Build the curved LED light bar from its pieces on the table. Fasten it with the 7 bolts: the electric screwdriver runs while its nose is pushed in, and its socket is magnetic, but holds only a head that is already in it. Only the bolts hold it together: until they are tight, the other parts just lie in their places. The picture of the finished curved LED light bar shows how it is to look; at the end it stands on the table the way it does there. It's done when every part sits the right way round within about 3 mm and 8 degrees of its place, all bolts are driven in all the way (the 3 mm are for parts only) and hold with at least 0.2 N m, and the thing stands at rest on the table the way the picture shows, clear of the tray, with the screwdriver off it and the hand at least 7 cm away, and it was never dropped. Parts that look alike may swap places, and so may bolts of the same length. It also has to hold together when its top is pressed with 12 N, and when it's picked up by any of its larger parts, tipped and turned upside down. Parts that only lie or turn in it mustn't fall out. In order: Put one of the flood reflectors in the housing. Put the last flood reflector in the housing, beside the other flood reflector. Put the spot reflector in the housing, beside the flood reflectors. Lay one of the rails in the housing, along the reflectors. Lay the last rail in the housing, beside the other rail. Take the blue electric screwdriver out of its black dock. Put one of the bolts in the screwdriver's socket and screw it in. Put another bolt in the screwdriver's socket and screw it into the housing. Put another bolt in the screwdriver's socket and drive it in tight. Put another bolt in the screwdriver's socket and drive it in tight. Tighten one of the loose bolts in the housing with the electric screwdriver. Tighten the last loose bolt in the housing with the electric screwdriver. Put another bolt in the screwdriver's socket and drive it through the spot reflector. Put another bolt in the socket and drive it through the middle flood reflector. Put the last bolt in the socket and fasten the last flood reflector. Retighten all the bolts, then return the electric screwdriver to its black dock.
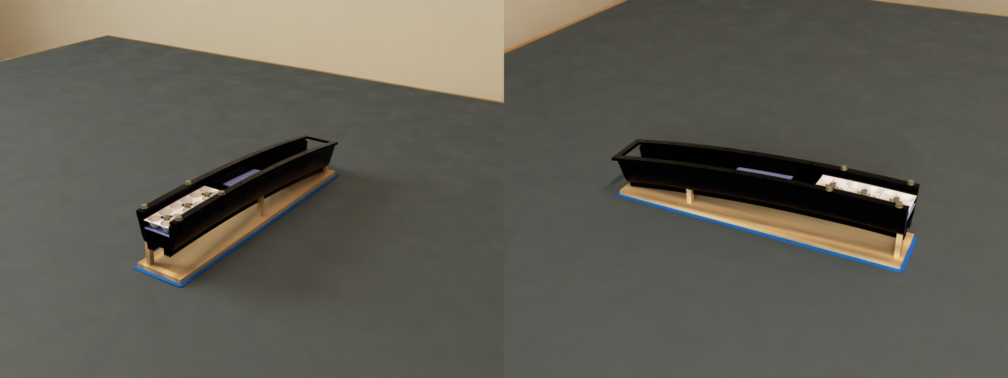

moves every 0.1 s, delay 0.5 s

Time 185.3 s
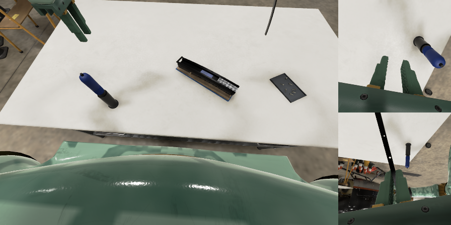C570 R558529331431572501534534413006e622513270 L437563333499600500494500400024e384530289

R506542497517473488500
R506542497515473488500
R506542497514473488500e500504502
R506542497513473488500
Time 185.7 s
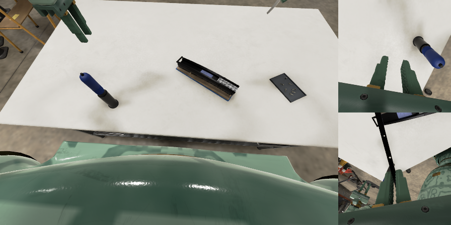C570 R563544329444583500568546443006e625515267 L437563333499600500494500400024e384530289

R506541497512472488500
R506541498510471488500
R505540498509470488500
R505539498508470488500
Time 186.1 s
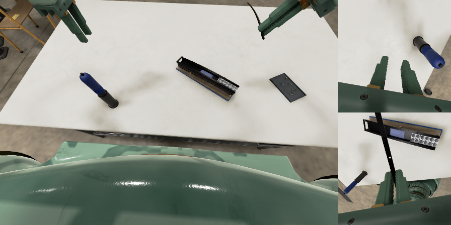C570 R565563328459591500590540485006e625519267 L437563333499600500494500400024e384530289

R506539498507470488500
R505539498505470488500
R505538498504473489500e491503513
R505536499503476490500
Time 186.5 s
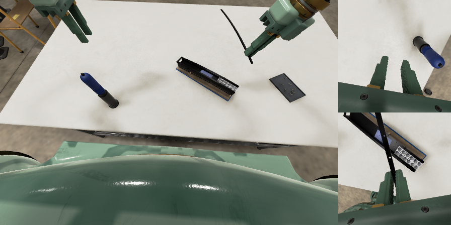C570 R567578328474596500594526524006e624522270 L437564333499600500494500400024e384530289

R504530499502482493500
R503524498501487495500
R501516497500493497500
R500506499 L500500499
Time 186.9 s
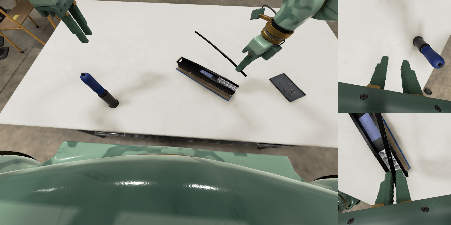C570 R569594328490600500577508563006e621523275 L437563333499600500494500400024e384530289

hold
hold
hold
hold
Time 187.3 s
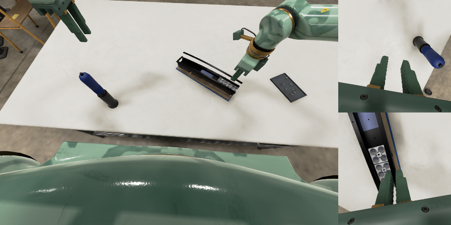C570 R570605327499600500563501578006e619525278 L437563332499600500494500400024e384530289

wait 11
R500500499
R500501499
R501503499
R501503498
R500503498
R500503499
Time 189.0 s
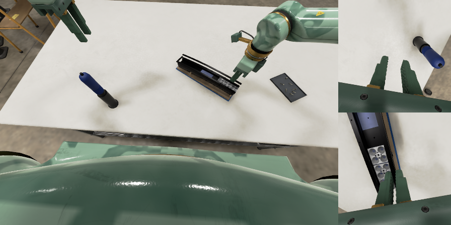C570 R570605327499600500563501578006e619526278 L437563332499600500494500400024e384530289

R500503500
R500502500
R500502500
R501502500
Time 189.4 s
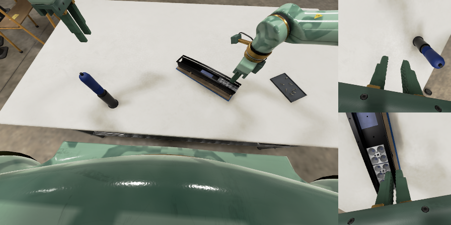C570 R571606326499600500563501578006e619526278 L437563332499600500494500400024e384530289

R501502500
R500502500
R500502500
R500499499
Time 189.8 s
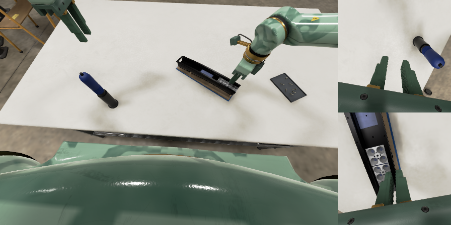C570 R571608327499600500563501578006e619527278 L437563332499600500494500400024e384530289

hold
hold
hold
hold
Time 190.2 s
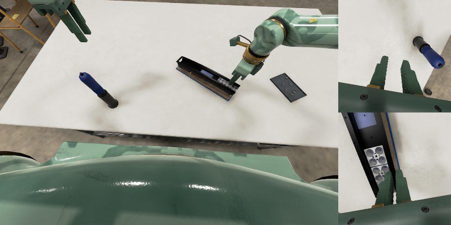C570 R571608327499600500563501578006e619527279 L437563332499600500494500400024e384530289

R500500500
hold
R500499500
hold
R500498500
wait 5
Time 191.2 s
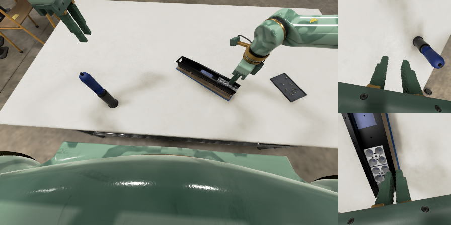C570 R571608327499600500563501578006e619527278 L437563332499600500494500400024e384530289

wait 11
R499500499
hold
hold
hold
R500499499
hold
hold
hold
hold
hold
hold
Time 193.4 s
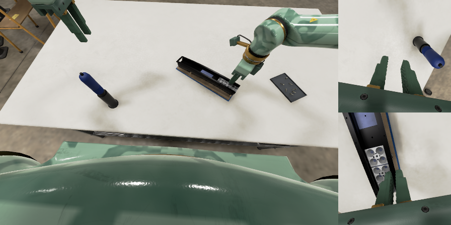C570 R571608327499600500563501578006e619527278 L437563332499600500494500400024e384530289

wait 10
R500500499500500500514
R500500499500500500508
hold
R500498500
R500496500500500500509
R501493501
R503490502500500500532
R505486506
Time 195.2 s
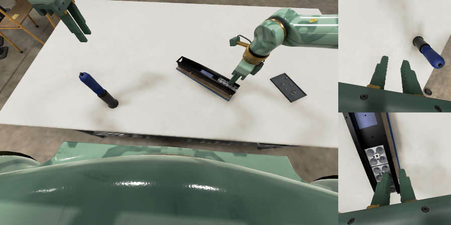C570 R571608327499600500563501578014e619527278 L437563332499600500494500400024e384530289

R507483509500500500531
R508483510
R507484509
R505488507
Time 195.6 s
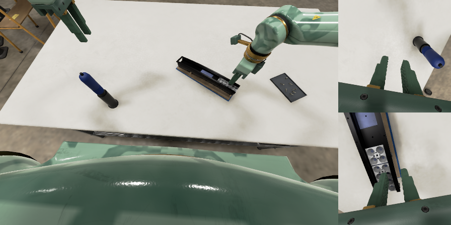C570 R571606327499600500563501578053e619526278 L437563332499600500494500400024e384530289

R503492504
R502496502
R501498501
hold
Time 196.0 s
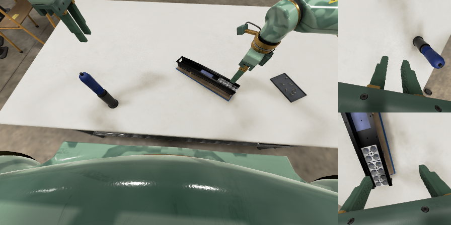C570 R575598332498600500563501578084e619523277 L437563332499600500494500400024e384530289

hold
hold
hold
hold
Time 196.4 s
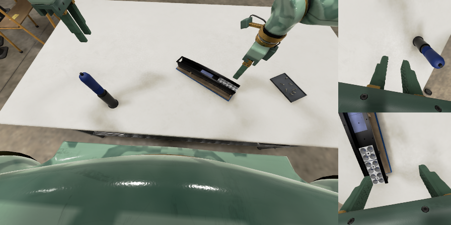C570 R575597333499600500563501578084e619522277 L437563332499600500494500400024e384530289

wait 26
R500496496500503500500 L500500496500496500500
R500491492500506500500 L499500492500491500513
R500486489500508500500 L498500484500483500500
R499483487500509499500 L498501476500476500524
R499484488500509499500 L497503469500469500500
R499487490500508500500 L496503465500463500513
R500492494500505500500 L496502464500461500500
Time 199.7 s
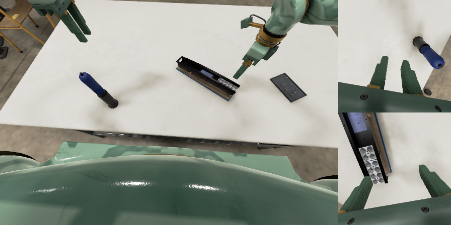C570 R575596332499600500565501576084e619522276 L437563331499600500498500400024e383529288

L497501465499462500507
L498502469499467499500
L498502475499472499500
L499501484499483500500
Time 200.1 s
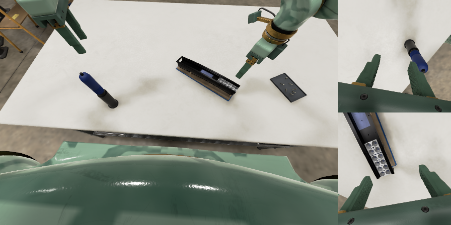C570 R575589327499600500575500566084e622519273 L436564320498600501542501409063e377526280

hold
L500500499500499500500
hold
hold
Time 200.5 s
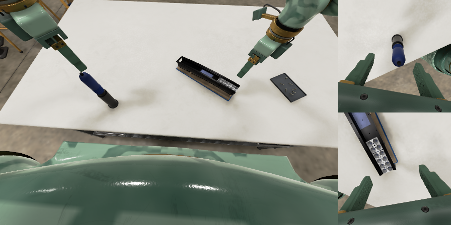C570 R575588326499600500576500565084e622519273 L435565308499600500577501436070e372524272

hold
hold
hold
hold
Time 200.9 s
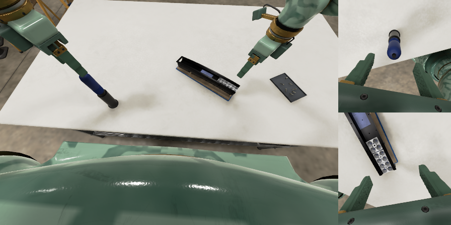C570 R575589326499600500576500565084e622519272 L435565306499600500583501445070e372524271

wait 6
L500500500
L500502500
L500507500
L500514500499500500500
L500521500499500500487
L501529501
L501533501500500500487
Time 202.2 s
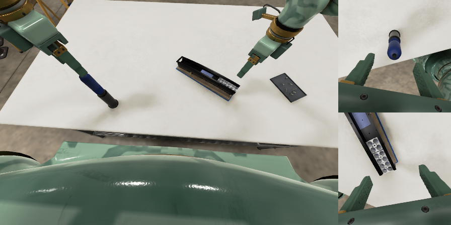C570 R575588326500600500576500565084e622519273 L435566306499600500583501445070e372524271

L500534500
L500529499
L500521499
L500513499
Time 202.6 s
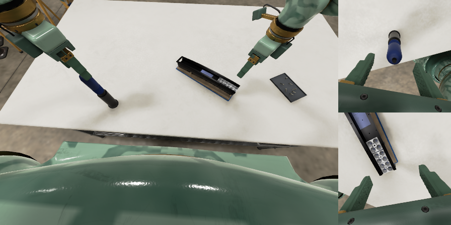C570 R575588326500600500576500565084e622519273 L435573306499600499583500445057e371528272

L499507499
hold
hold
L500500500500500500460
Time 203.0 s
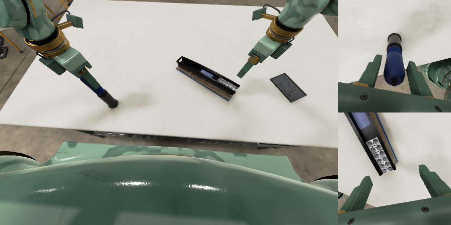C570 R575588326500600500576500565084e622519273 L435587306499600498583500445046e371533272

L500500500500500500460
L500500500500500500468
hold
hold
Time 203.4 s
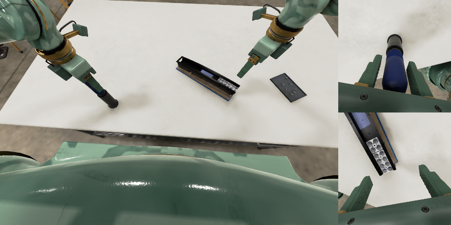C570 R575588326500600500576500565084e622519273 L435589306499600498583500445046e371534271

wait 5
L500499500
L500497500
L500494500
L500485500
L500475499
L500466499
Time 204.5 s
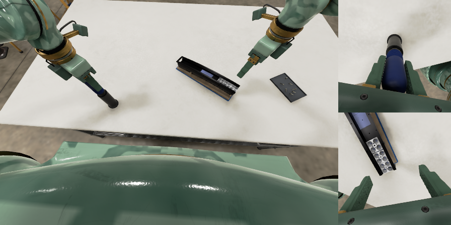C570 R575588326500600500576500565084e622519273 L435589306499600498583500445032e371534271

L499460499
L500456499
L500455499
L501459499
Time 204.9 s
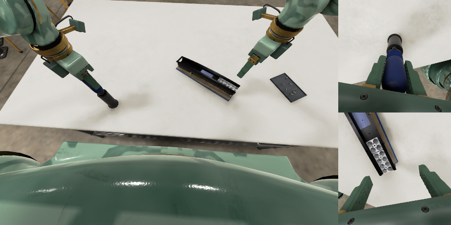C570 R575588326500600500576500565084e622519272 L435583306499600498583500445032e371532271

L501466500
L501477500
L501486500
L500493500
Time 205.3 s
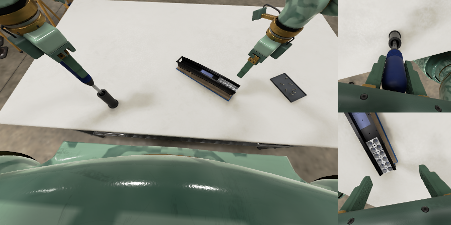C570 R575588326500600500576500565084e622519273 L434566306499600498583500445032e372525272

hold
L500498499
hold
hold
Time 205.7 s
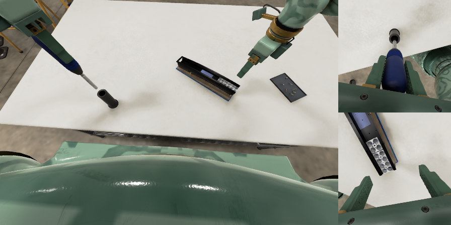C570 R575589326500600500576500565084e622519273 L435556306499600498583500445032e373519272

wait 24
B500499500
B500493500
B500483500
B500472500
B500463500
B500455500
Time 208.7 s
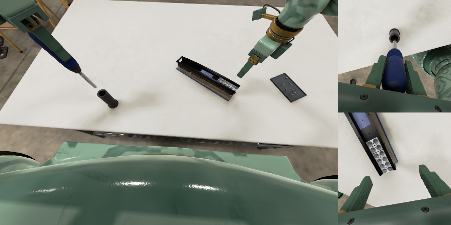C570 R575588326500600500576500565084e622519272 L435555306499600498583500445032e373519272

B500448500
B500443499
B500439499
B500437499
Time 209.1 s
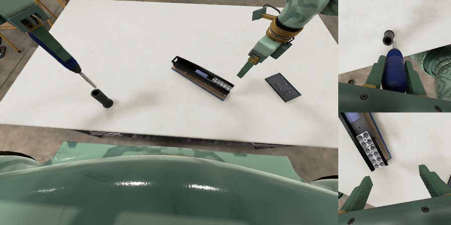C570 R575588326500600500576500565084e620519273 L435555306499600498583500445032e371519272

B500439500
B500443500
B500448500
B500455500
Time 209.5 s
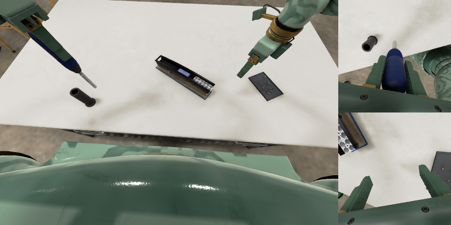C570 R575588326500600500576500565084e622519273 L435555306499600498583500445032e373519272

B500463499
B500473499
B500484500
hold
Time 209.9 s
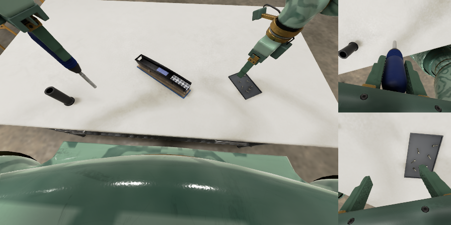C570 R575589326499600500576500565084e622519273 L435555306499600498583500445032e373519272

hold
hold
hold
hold
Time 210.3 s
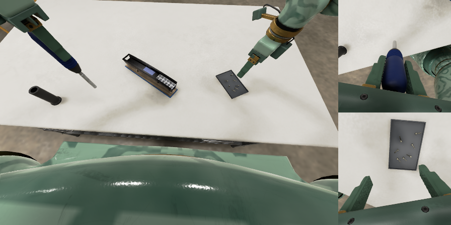C570 R575589326499600500576500565084e621519273 L434555306499600498583500445032e372519272

hold
hold
hold
hold
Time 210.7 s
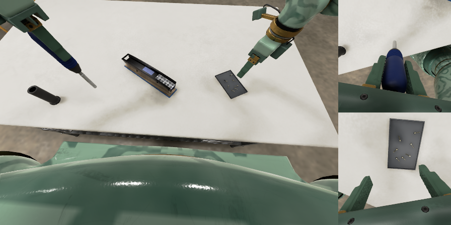C570 R575589326499600500576500565084e622519272 L435555306499600498583500445032e373519272

hold
hold
hold
hold
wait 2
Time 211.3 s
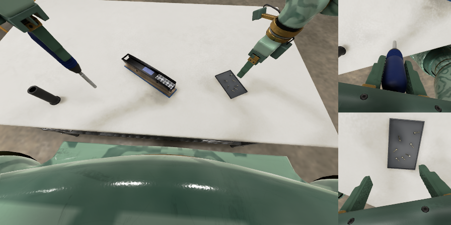C570 R575588326500600500576500565084e622519273 L435555306499600498583500445032e373519272

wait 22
R500501500500496500500 L505498501
R501504502500491500504 L512498503
R501508504500482500500 L522499507
R501512506500472500504 L532499511
R502516508500463500500 L540499514
R502519510500457500505 L547499515
R502519510500454501500 L551498516
R502519509500454501500 L553497517
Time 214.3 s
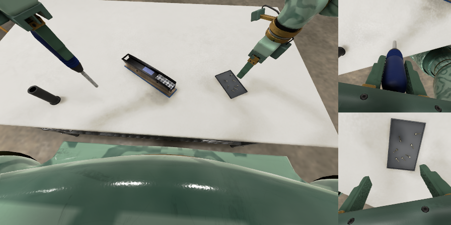C570 R575590327500600500570500572088e621519273 L438555307499600498583500445032e376517277

R502517508500458500500 L553496518
R502514507501464500500 L553496518e548496527
R501508505501477500500e496501504 L552497519
R501503501500490500505 L551498519
